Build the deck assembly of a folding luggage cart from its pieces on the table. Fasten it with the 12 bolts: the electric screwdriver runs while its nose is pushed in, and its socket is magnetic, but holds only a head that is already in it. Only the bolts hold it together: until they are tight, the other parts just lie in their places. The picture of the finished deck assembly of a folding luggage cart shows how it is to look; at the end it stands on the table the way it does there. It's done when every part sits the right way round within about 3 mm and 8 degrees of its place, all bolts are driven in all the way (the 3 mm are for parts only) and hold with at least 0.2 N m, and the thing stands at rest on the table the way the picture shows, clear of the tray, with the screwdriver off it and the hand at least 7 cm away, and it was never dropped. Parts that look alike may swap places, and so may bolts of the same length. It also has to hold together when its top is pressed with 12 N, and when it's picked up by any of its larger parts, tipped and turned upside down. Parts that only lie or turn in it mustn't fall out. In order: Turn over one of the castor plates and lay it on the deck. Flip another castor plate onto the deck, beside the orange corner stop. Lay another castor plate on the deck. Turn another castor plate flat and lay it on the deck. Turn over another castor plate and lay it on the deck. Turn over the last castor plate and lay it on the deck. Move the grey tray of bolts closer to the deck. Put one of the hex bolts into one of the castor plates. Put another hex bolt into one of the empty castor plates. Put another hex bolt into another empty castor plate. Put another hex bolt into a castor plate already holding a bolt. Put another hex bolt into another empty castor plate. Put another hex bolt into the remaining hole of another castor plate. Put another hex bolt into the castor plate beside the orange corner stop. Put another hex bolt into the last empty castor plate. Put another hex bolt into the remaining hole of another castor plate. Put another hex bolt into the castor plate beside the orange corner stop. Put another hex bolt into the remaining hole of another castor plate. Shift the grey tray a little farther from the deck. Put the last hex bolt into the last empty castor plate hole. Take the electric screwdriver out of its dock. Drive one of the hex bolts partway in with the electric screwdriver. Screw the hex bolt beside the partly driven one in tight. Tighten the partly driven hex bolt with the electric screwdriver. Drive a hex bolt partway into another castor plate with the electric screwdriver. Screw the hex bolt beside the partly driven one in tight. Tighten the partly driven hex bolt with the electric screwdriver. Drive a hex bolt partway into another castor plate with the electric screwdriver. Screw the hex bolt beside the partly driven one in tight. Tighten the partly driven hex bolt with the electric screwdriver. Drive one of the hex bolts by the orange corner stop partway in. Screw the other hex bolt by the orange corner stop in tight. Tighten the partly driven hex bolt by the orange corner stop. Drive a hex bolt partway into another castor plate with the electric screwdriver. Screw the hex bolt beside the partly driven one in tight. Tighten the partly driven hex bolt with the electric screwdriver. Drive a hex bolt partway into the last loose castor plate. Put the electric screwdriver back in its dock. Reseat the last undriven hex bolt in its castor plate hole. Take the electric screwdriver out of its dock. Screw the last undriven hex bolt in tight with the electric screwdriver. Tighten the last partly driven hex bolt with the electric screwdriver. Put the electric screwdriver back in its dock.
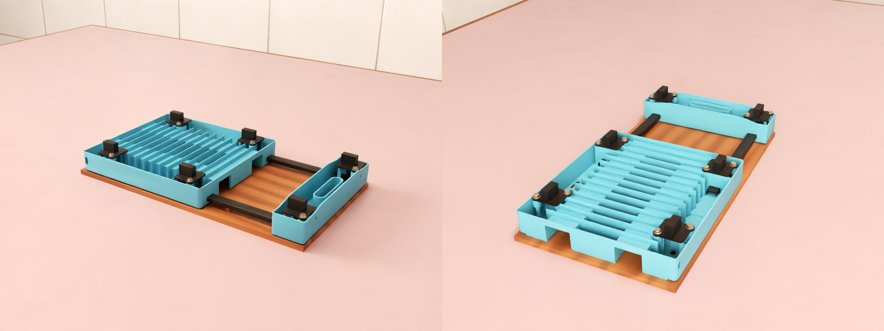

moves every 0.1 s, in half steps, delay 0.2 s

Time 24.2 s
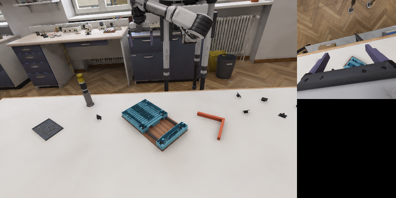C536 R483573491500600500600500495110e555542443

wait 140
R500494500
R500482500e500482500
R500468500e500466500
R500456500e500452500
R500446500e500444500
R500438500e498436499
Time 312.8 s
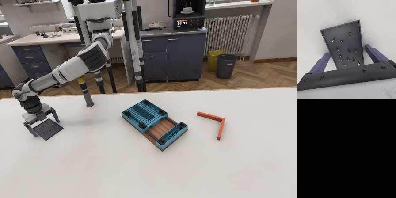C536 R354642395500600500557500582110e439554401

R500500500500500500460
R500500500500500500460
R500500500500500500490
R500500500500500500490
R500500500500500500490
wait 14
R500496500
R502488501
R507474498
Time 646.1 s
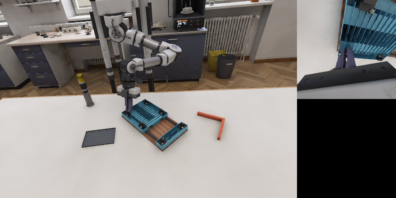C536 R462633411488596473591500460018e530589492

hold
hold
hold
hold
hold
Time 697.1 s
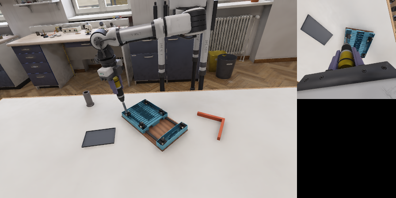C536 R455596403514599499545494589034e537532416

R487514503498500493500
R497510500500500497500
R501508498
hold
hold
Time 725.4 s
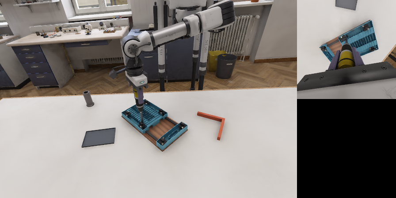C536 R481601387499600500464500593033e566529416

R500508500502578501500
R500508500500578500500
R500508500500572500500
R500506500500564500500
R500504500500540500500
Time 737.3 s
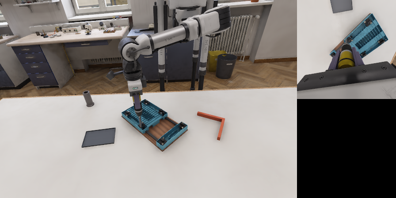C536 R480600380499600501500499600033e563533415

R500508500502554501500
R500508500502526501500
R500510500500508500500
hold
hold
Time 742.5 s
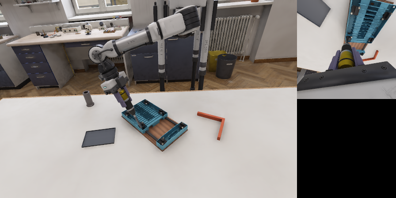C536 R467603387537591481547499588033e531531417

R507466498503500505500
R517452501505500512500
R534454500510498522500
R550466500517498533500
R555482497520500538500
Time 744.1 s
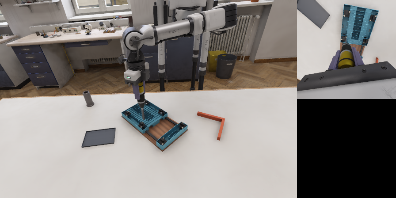C536 R483594386499600501546499589033e568531416

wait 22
R497502503
R493510505
R489520504
R489522504
R492518504
R497512503
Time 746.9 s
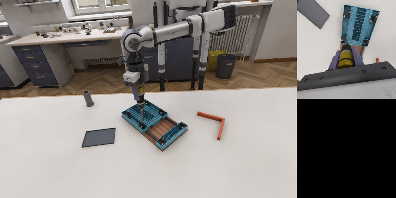C536 R482597387499600501546499589033e567532416

R499508502
R500506500
R500508500
R500508500
R500510500
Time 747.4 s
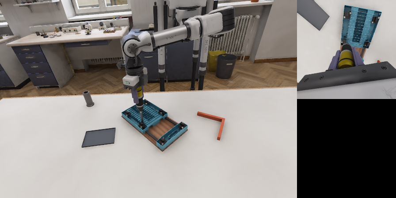C536 R481600387500600501546499589033e567533415

R500510500
hold
R500508500
hold
hold
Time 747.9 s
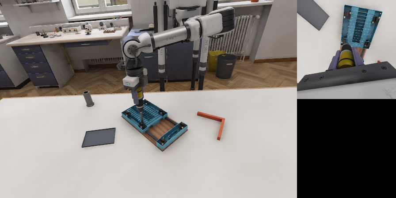C536 R481601387500600501546499589033e566534415

R500508500
hold
hold
R500508500
hold
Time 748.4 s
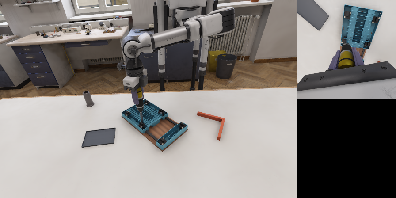C536 R481601387500600501546499589033e566534415

hold
R500508500
hold
hold
R500508500
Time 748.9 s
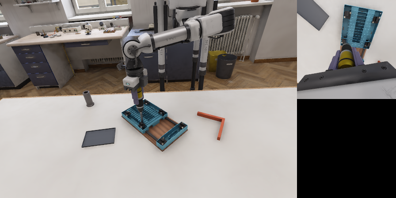C536 R481601387500600501546499589033e566534415

hold
hold
R500508500
hold
R500510500
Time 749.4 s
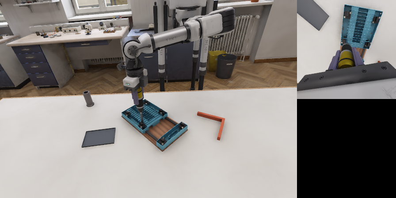C536 R481601387500600501545499589033e566534415

hold
hold
hold
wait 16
R504508501499500502500
R512504505495500509500
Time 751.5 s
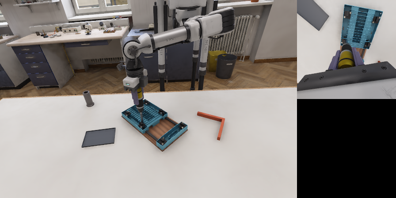C536 R481601387500600501546499589033e566534415

R521502510492500516500
R530504514485500524500
R534508518483500527500
R536512520481500529500
R534514518483500527500e590514539
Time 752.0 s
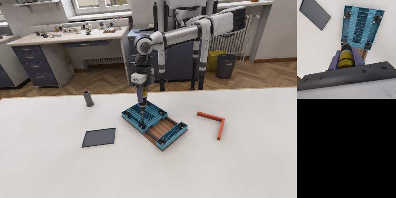C536 R487601391483598491545516588033e583535419

R530514517485500524500
R523512514489498519500
R515508507494500510500
R506502502497500503500
R503490500
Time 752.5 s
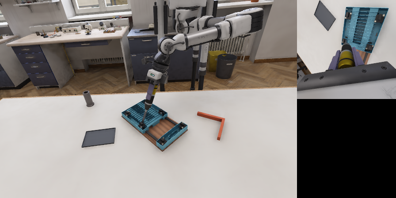C536 R493603395463590479539536585033e602539428

R504474495501500498500
R508452481504500495500
R516446462507500488500
R524456434511500478500
R529472412516500472500
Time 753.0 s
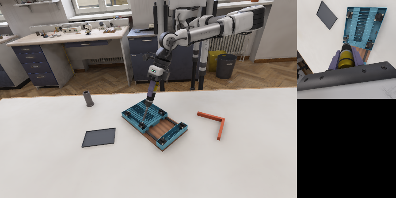C536 R495596391467593481541532586033e601535428

R534486403519500469500
R533498405517500470500
R531506414515500473500
R528508429511500481500
R521508450506500487500
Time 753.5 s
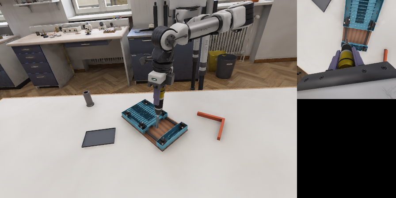C536 R503593367492600497546506588033e583532420

R514506470503500490500
R505502488
hold
hold
hold
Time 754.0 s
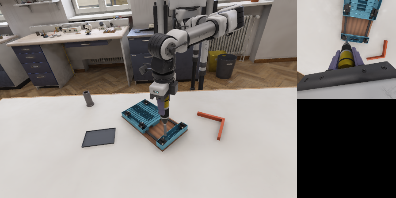C536 R506594360500600501546499589033e576533417

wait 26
R502500501499500502500
R505500504496500505500
R509502508495500509500
R513504513494500510500
R514508517493500515500
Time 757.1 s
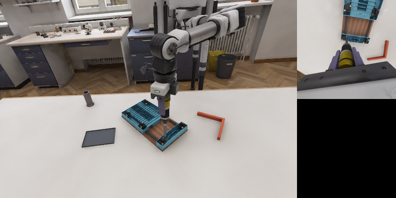C536 R507595361496600499546503589033e580533419

R514510517492500516500
R514514517492500516500
R511516515491500514500
R507514511494500510500
R503510505
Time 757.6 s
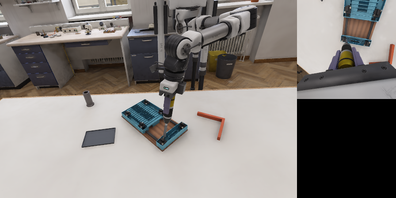C536 R511598365483598491545516588033e594536424

R499506502
R497504500
hold
hold
R500504500
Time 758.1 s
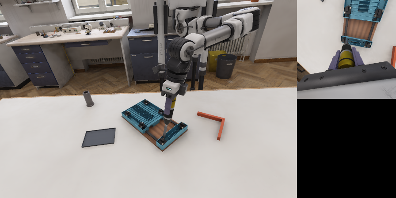C536 R511600366481598489545518588033e595537424

hold
hold
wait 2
R498504499502492501500
R498502499505476504500
R498502499508454506500
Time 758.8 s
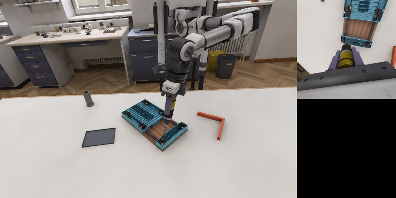C536 R511600366481598489543518589033e595537425

R498502499514430509500
R498502499517414511500
R498502499517408511500
R500500497517410511500
R500500500518418510500
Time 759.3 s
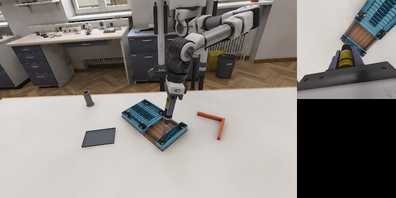C536 R511600365480597488480508598033e595535425

R500500500514436509500
R500500500506466505500
hold
R500500500500498500500
hold
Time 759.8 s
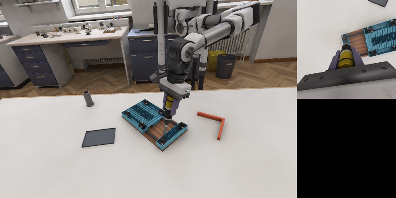C536 R511600365480597488439497579033e595532425

hold
hold
hold
hold
R497500497503500497500
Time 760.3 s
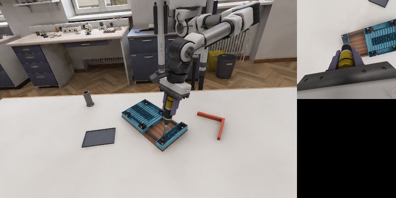C536 R511600365480597488438497579033e595532425

R488498493506500492500
R481498489509500486500
R477498486511500483500
R477498486511500483500
R477500486511500483500
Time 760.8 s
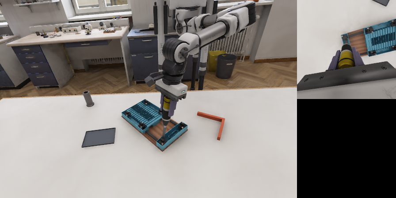C536 R507600363489599494438498578033e585531421

R481500489509500486500
R490504494
R496506499501506498500
R500510500499518502500
R500514500499532502500
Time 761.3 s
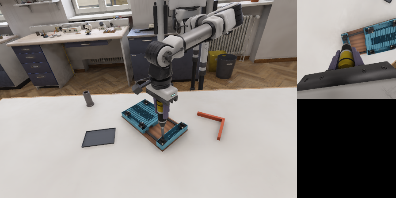C536 R504600361499600500439499579033e574531417

R500512500502546501500
R500508500502560501500
R500508500502572501500
R499508502500578503500
R499508502499578502500
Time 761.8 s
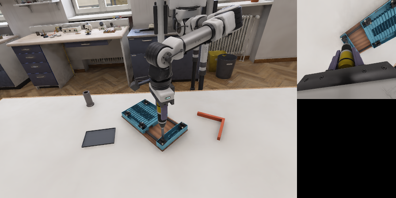C536 R504600361499600501480499598033e574534417

R500508500500576500500
R500508500502572501500
R500508500502558501500
R502504501500532503500
R500502500
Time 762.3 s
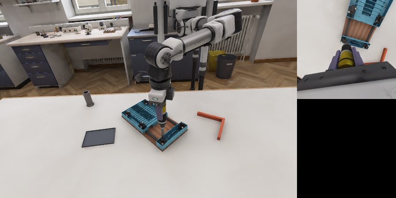C536 R504600361500600501543499590033e575537416

R500500500
R499500502500500500500
hold
hold
hold
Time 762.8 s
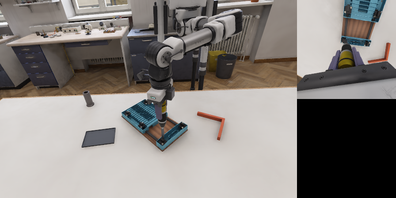C536 R504600361500600501547499589033e575536416

hold
hold
hold
hold
hold
hold
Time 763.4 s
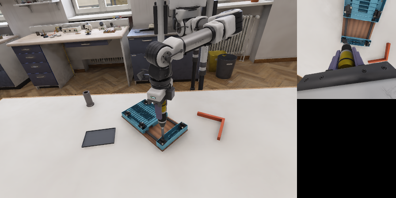C536 R504600361500600501546499589033e575536416

hold
hold
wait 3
R501504498503500503500
R509504495505500509500
R519504490509500518500
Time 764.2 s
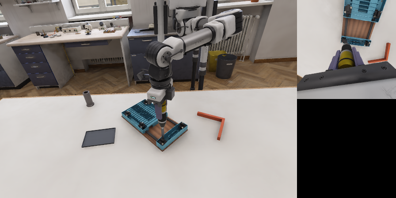C536 R504600361500600501547499589033e575537416

R528504485514500524500
R534506481517500530500
R535510480518500531500
R534512481517500530500
R530512486514500527500
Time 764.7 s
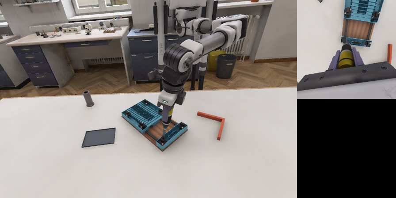C536 R510600357480597512547499588033e583545418

R525512489510500522500
R514508493507500514500
R507500495505500507500
R501488498
R498472499498500499500
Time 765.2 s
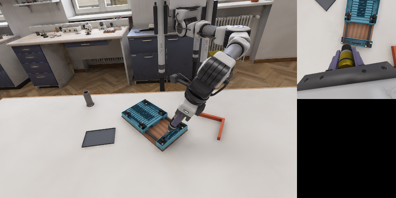C536 R517603354462590521547499588033e586552418

R491456498492500491500
R484456494486498483500
R476470491479498472500
R478488489478498471500
R481496492482500477500
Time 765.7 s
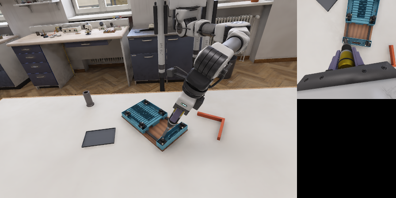C536 R514595353470594515546501589033e583544418

R490500494489500485500
hold
hold
hold
hold
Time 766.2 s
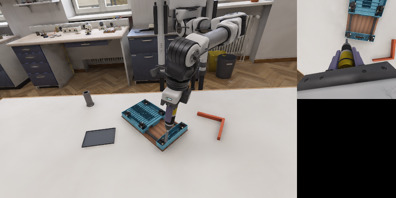C536 R511595352485599504546504589033e579539417

R500498500
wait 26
R496500502498500499500
R491502505497500497500
R484506510495500493500
R478510513495500493500
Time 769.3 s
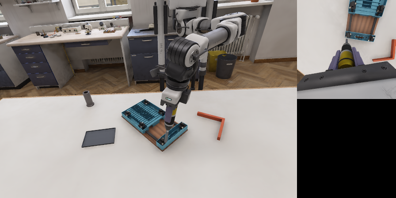C536 R510595352486599503546504589033e579539417

R480514512497500495500
R486516507498500496500
R495512503
R497506500
R500502500
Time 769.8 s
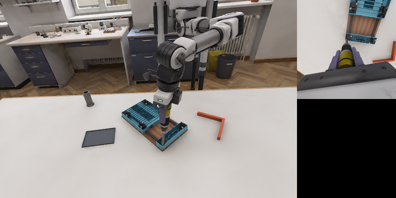C536 R506599354491600500547504588033e577539416

hold
hold
hold
hold
hold
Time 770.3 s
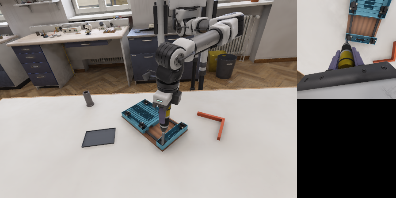C536 R506599354491600500546504588033e577539416

hold
R500502500500494500500
R500502500502476501500
R501500498504454501500
R500500497507430501500
R498500499507414501500
R500500500507408501500
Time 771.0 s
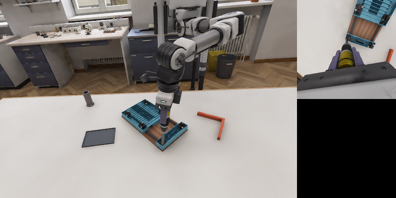C536 R506599354490599500516502599033e577538417

R500500500507408501500e497480503
R500502500509414502500
R500502500507430501500
R500502500504462501500
hold
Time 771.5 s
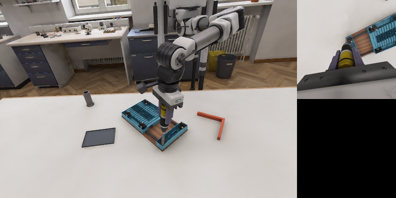C536 R506599354490600498443496582033e577534417

R499502502502498501500
hold
hold
hold
hold
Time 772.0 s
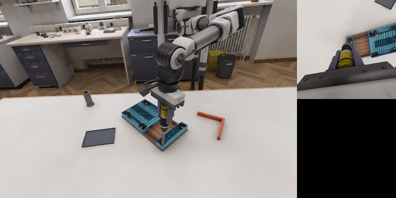C536 R506599354491600498438496578033e577534417

hold
R497500500502496501500
R498500499503486503500
R498500499504476501500
R500500500504468501500
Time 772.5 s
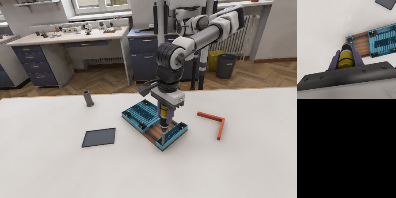C536 R506599354491600498434495575033e576534417

R500500503503464503500
R500500503503462503500
R500498500504462501500
R498498499504462501500
R498498499504458501500
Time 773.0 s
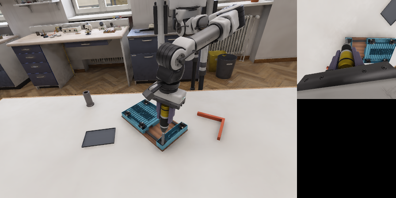C536 R506600354490599498414492550033e576532418

R500496500504448501500
R500496500504438501500
R502498501507434501500
R502498501507430501500
R500498500507430501500
